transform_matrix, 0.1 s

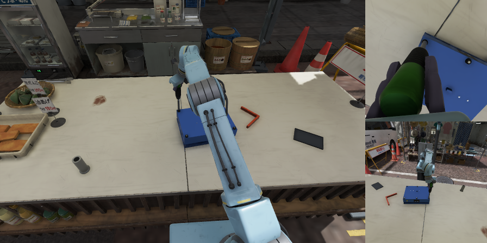R 797 152 258, 24 22 -94, 71 -70 1, 30. Base. Camera 21 180 789, 69 -4 -72, -6 -100 0
matrix: 0.662 0.710 0.240 0.797 0.674 -0.704 0.225 0.152 0.329 0.013 -0.944 0.258; gripper: 0.030
base: 0.000 0.000 0.000

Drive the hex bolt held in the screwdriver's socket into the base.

matrix: 0.662 0.710 0.239 0.797 0.673 -0.704 0.226 0.152 0.329 0.011 -0.944 0.259; gripper: 0.000
